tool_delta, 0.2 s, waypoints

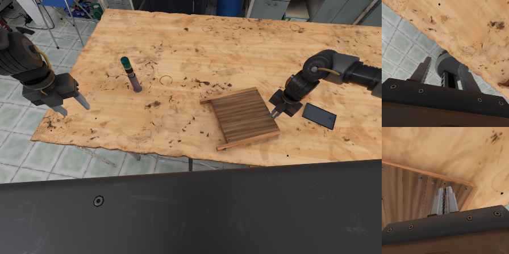R 383 656 380, -3 100 -2, 69 0 -72, 6. L -372 448 284, 0 100 0, 95 0 33, 60. Base. Camera 722, 0 90 44, 100 0 0

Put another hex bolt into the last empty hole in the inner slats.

R501500501500500500494 L500500500 B500500500
